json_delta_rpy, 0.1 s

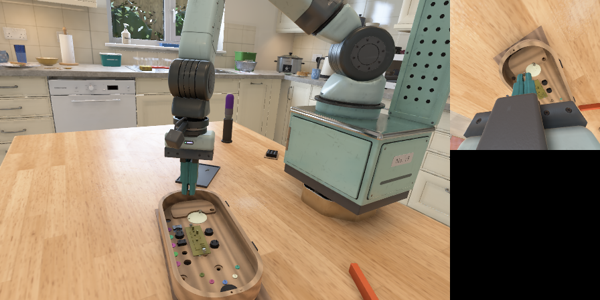R 405 -68 89, 2 2 -100, -87 50 0, 5. Camera 606 415 370, -47 -81 -35, -87 48 7

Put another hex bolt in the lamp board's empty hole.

{"arm": {"position": {"x": 0.0, "y": 1.3, "z": -2.8}}}
